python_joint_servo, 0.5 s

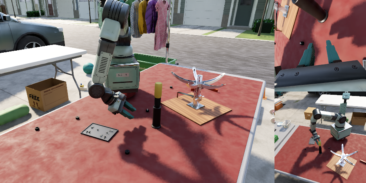R joints 97 62 -18 113 70 64 42, 6 -391 59, 73 8 -68, -38 -78 -50, 34. Camera -134 -1239 548, 18 90 -40, 98 -19 1
arm.servo_j([1.698, 1.090, -0.314, 1.978, 1.218, 1.120, 0.728])
arm.gripper.move(0.034)

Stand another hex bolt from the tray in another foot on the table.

arm.servo_j([1.641, 1.025, -0.409, 2.023, 1.320, 0.983, 0.976])
